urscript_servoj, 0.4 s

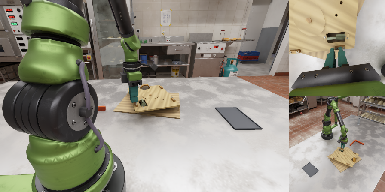R joints 18 19 3 120 -14 47 -133, 338 -91 63, -1 0 -100, -96 -29 1, 14. Camera -174 -122 314, 90 -2 -43, -3 -100 -1
servoj([0.3057, 0.3398, 0.0524, 2.0972, -0.2485, 0.8250, -2.3175])
rq_move(218)

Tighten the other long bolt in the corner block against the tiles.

rq_move(226)
